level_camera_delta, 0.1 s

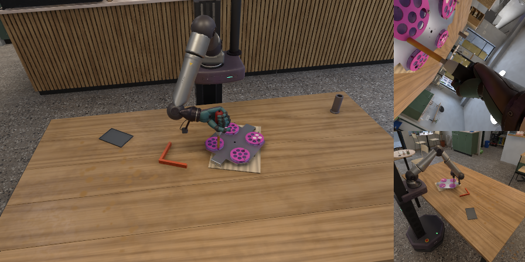R 106 697 877, 70 18 -69, 69 6 72, 0, tips 36 61 104, 20 35 72, 5 34 71, -9 31 66, -22 30 62. Base. Camera 877, -3 62 78, 100 4 0

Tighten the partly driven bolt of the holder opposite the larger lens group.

R500502499499500499500t498502499i501512485m501510488r499510487l502510487 B500500500
